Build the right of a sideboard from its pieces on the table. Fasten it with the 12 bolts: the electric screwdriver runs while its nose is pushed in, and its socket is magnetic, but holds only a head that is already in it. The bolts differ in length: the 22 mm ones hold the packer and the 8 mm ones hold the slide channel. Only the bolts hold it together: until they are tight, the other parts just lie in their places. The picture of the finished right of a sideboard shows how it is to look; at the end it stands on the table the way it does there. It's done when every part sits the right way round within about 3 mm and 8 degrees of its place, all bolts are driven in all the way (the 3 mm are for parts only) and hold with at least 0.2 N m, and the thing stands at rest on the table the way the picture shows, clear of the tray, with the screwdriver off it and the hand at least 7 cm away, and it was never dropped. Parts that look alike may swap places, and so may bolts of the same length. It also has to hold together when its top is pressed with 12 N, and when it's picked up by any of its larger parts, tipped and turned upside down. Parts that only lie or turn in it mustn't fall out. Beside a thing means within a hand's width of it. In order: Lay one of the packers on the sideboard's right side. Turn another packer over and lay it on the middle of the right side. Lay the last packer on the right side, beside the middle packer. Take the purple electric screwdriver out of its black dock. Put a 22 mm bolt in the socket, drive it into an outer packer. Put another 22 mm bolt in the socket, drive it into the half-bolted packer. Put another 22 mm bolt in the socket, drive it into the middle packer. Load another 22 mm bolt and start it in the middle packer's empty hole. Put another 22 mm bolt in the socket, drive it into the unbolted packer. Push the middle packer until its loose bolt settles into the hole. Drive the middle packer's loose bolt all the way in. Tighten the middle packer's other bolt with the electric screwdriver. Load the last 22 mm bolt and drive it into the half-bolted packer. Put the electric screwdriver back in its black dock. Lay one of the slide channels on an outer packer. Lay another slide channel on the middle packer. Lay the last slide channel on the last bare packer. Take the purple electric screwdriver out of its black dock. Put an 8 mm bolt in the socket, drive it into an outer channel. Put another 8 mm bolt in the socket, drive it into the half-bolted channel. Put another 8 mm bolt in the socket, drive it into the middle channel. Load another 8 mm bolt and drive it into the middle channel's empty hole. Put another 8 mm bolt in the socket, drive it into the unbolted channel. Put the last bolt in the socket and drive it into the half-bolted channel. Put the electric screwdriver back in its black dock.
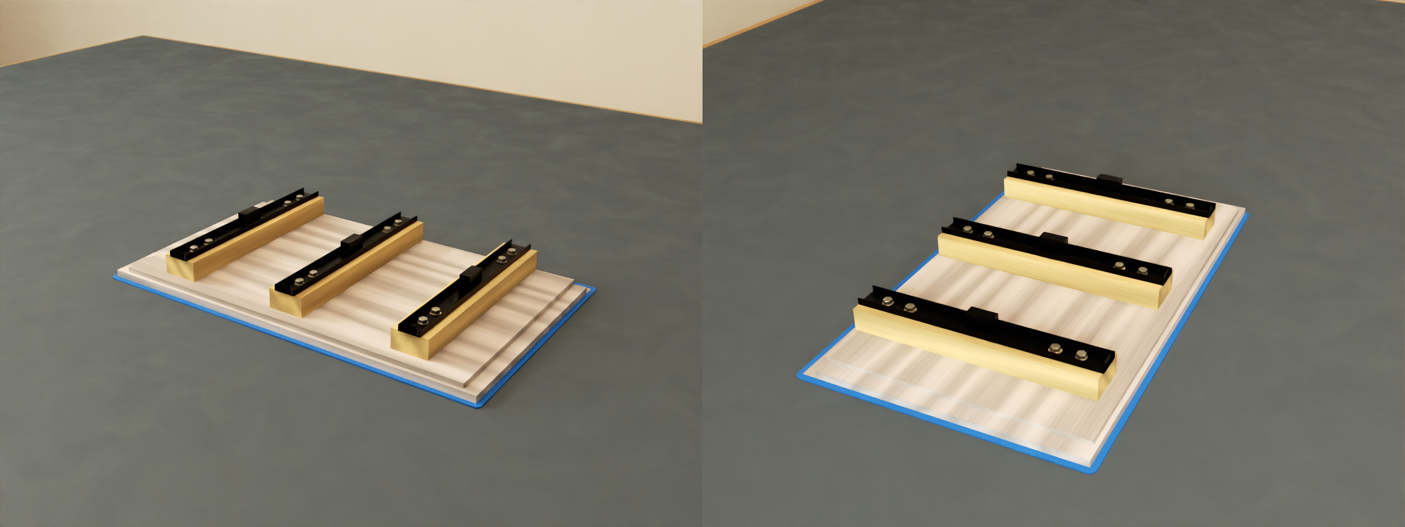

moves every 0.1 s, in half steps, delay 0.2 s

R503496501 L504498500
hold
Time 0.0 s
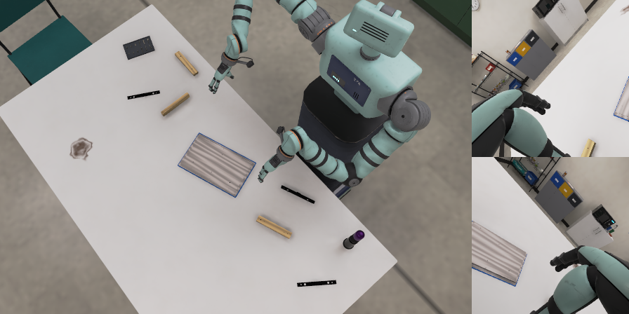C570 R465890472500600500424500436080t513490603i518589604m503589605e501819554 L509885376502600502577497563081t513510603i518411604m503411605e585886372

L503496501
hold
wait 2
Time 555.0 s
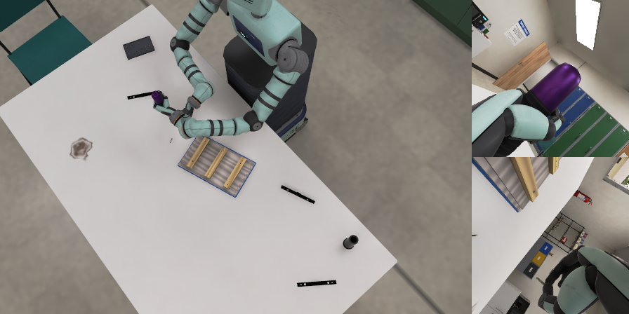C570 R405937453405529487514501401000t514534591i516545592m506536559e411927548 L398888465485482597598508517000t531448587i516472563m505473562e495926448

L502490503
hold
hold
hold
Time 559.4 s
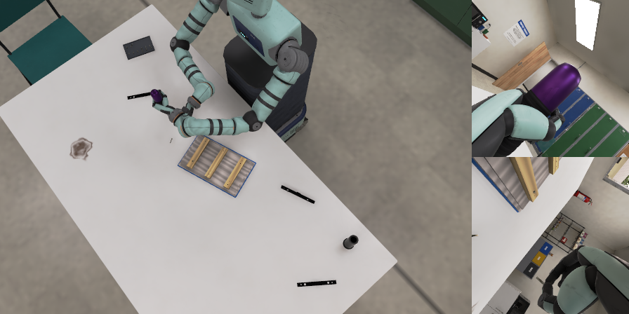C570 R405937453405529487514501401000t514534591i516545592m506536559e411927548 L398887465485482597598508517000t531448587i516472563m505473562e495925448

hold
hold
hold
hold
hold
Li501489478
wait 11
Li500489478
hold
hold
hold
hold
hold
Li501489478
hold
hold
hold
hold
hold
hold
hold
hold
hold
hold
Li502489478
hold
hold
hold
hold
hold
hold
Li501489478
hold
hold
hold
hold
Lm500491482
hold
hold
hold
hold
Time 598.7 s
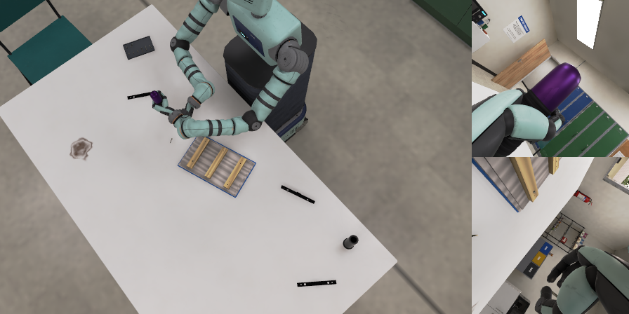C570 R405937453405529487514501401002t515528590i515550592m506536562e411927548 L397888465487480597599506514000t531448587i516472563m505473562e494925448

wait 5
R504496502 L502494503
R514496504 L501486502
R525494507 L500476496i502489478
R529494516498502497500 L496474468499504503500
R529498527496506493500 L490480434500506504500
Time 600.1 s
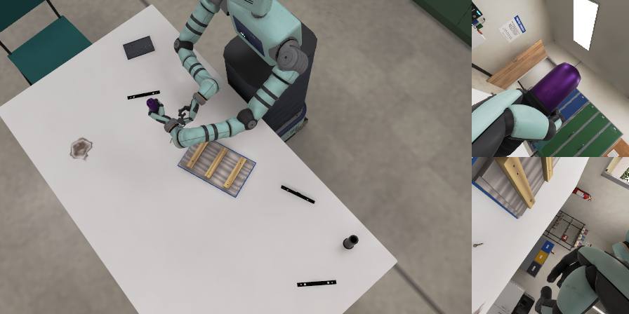C570 R409938462407536491508496400002t515528590i515550592m506536562e413934555 L396884449492479598599510510000t531448587i516472563m505473562e486911445

R455516587487522477500 L560534492498506504500m500490482
R455518587487522477500e497520580 L568544503498506504500i501490478
R455518587487522477500 L576548512500506504500
R454518590487522477500 L580550524500506504500
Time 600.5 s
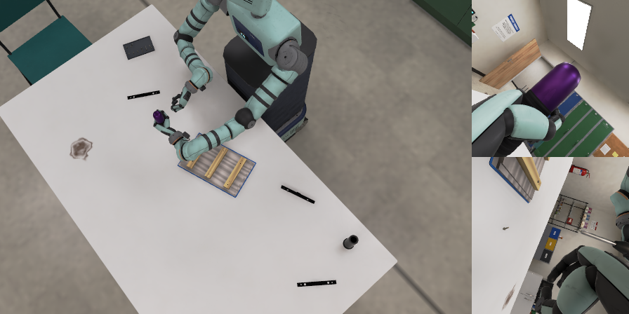C570 R399943481414552500491486401002t515528590i515550592m506536562e412940573 L405891444498479598599513505000t531448587i516472563m505474561e492920446

R453520591487522477500e500506585 L582552527499506503500
R453522591487522477500 L579550526498506504500
R453522588487522477500 L576552524498506504500
R454520586487522477500e504488580 L571554520499506503500m500489484
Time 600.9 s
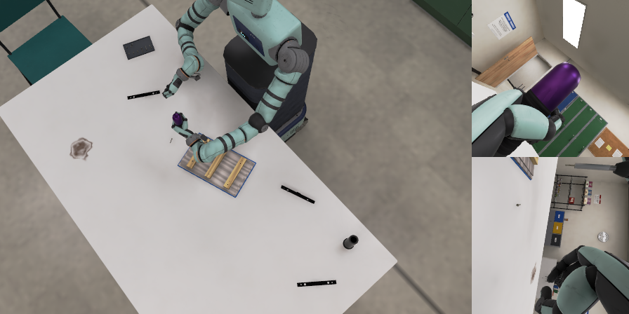C570 R389949501426567507472479406002t515528590i515550592m506536562e413942592 L423903448501479598599516503000t531448587i516472563m505474561e507936450

R454520586487522477500 L552550514499506503500
R455522587487520477500 L528548509
R453520588487520477500 L512538505
R452518589487522477500e507466574 L505524504
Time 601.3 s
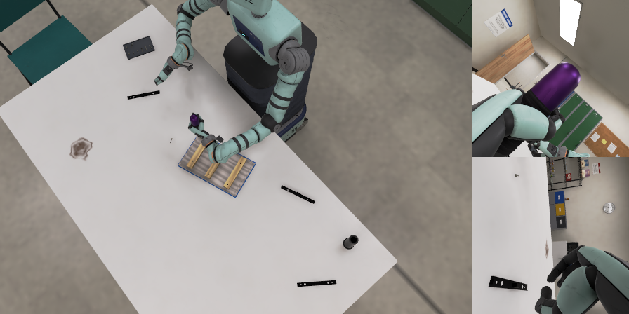C570 R379954520441580510454477414002t515528590i515550592m506536562e415938611 L435915451504479598598518500000t531448587i516472563m505474561e517944454

R453518588487522477500 L502512503498502501500m500489485
R454516586487520477500t500501500
R452516585487520477500
R452520585487520477500 Li500489478
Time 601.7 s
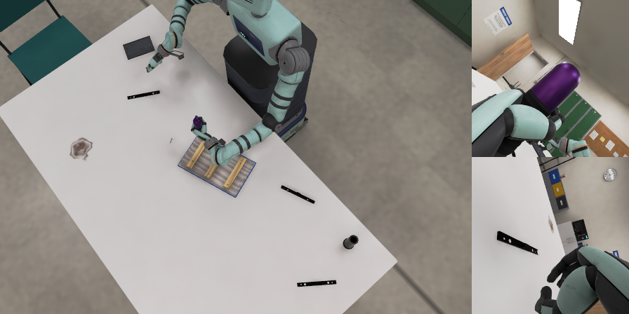C570 R368960540458590509437479426002t515528590i515550592m506536562e418930628 L436920452505478598598518499000t531448587i516472563m505474561e517944455

R455518587487522477500
R456514589487522477500
R457516586488520479500 Lm500489486
R458520581488520479500
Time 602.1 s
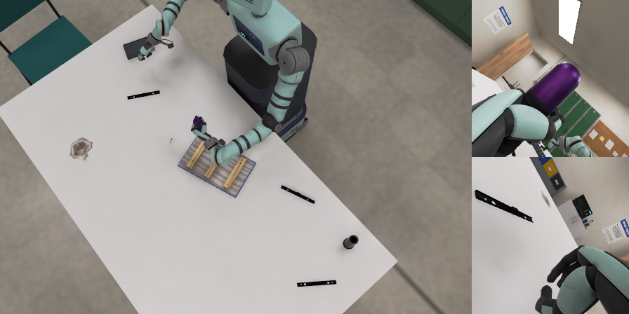C570 R358964559477597505422484439002t515529590i515550592m506536562e421921639 L436920452505479598598518499000t530448587i516472563m505474561e517944455

R465516568490516483500e495466516 Li501490478
R475510549493512488500
R488502527496508493500
Li502490478
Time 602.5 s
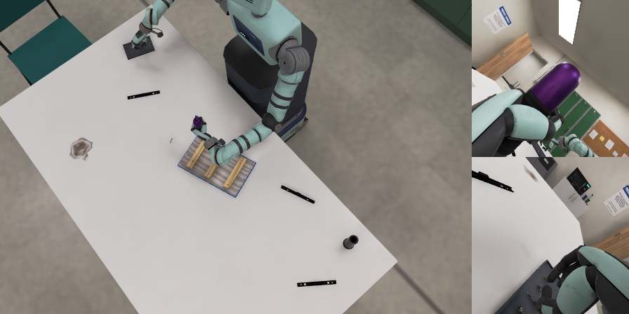C570 R350969575492600498413492451002t515529590i515550592m506536562e421913643 L436920452505479598598518499000t530448587i516472563m505474561e517944455

R503496501
hold
hold
hold
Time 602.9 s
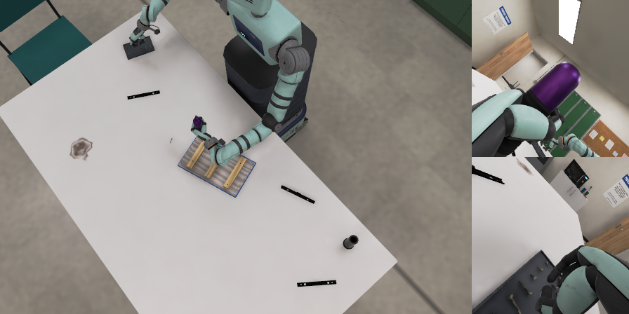C570 R349969577494600497412493453002t515529590i515550592m506536562e421913644 L436920452505479598598518499000t530448587i516472563m505474561e517944455

Lm500489486
hold
hold
hold
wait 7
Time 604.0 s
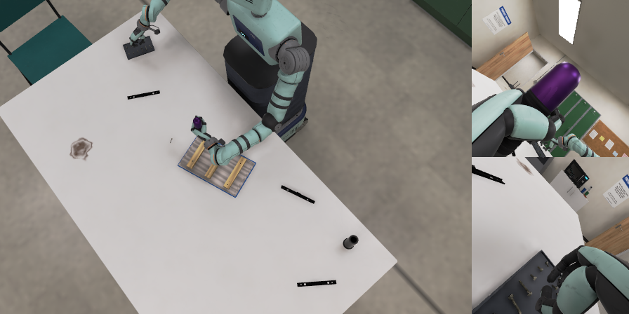C570 R349969577494600497412493453002t515529590i515550592m506536562e421913644 L436920452505479598598518499000t530448587i516472563m505473562e517944455

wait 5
Lm500489487
hold
hold
Li501490479
hold
Lm500489486
hold
hold
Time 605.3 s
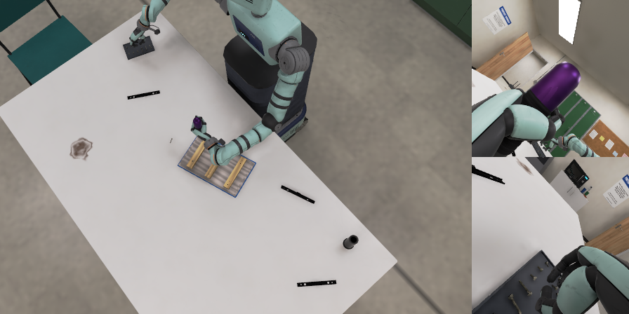C570 R349969577494600497412493453002t515529590i515550592m506536562e421913644 L436920452505479598598518499000t530448587i516472563m505473562e517944455

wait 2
L504498495
L507500489
L507504489
L505506493
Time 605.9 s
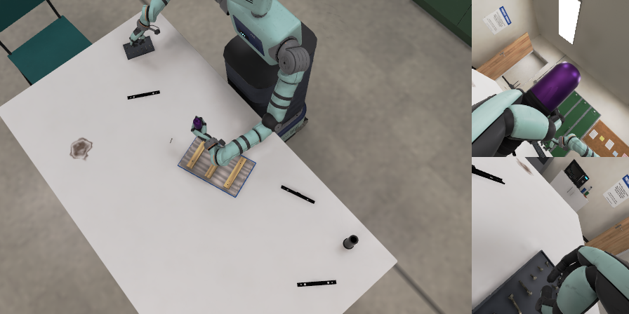C570 R349969577494600497412493453002t515529590i515550592m506536562e421913644 L436921451505479598598518499000t530448587i516472563m505473562e517944454

L503504498
hold
L503496501i501490478
hold
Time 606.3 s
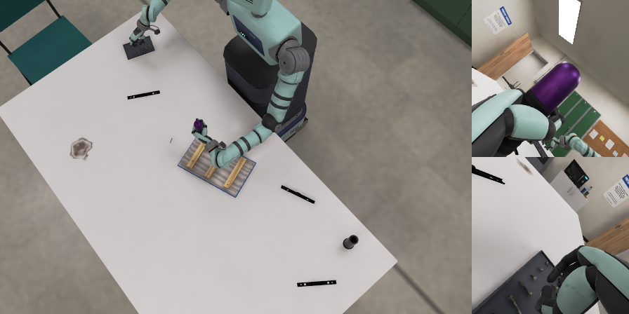C570 R349969577494600497412493453002t515529590i515550592m506536562e421913644 L436922449505479598598518499000t530448587i516472563m505473562e517943454

hold
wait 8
Lm500489485
hold
hold
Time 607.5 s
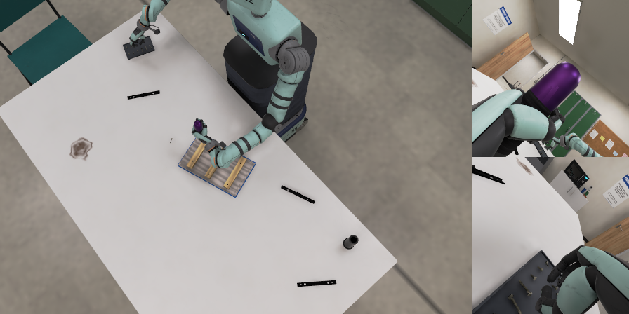C570 R349969577494600497412493453002t515529590i515550592m506536562e421913644 L436922449505479598598518499000t530448587i516472563m505473562e517943453

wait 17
Li502490478
hold
hold
hold
Lm500489486
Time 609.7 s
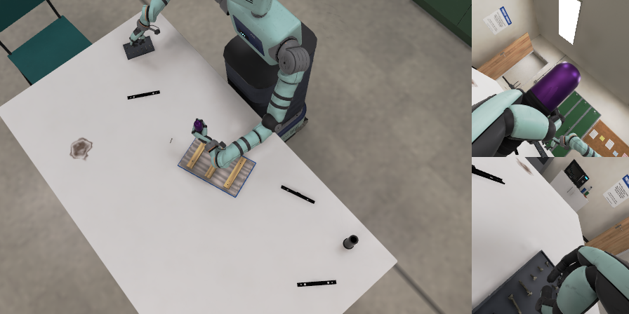C570 R349969577494600497412493453002t515529590i515550592m506536562e421913644 L436922449505479598598518499000t531448587i516472563m505473562e517943453

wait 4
L505500502
L508504502
L505504502
L504502500
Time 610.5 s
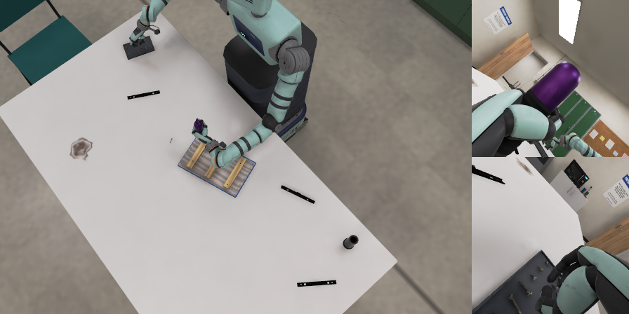C570 R349969577494600497412493453002t515529590i515550592m506536562e421913644 L437923450505479598598518499000t531448587i516472563m505473562e517944454

L503496501i501490478
hold
hold
hold
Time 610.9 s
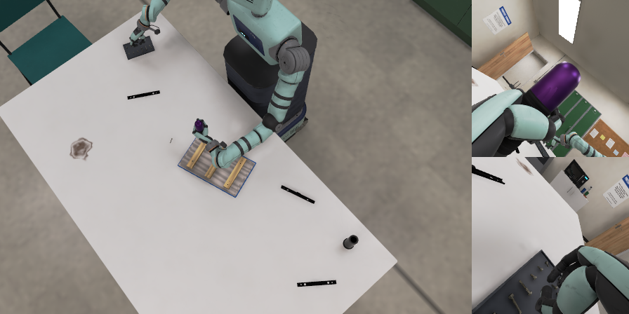C570 R349969577494600497412493453002t515529590i515550592m506536562e421913644 L437924450505479598598518499000t531448587i516472563m505473562e517944454

hold
hold
hold
hold
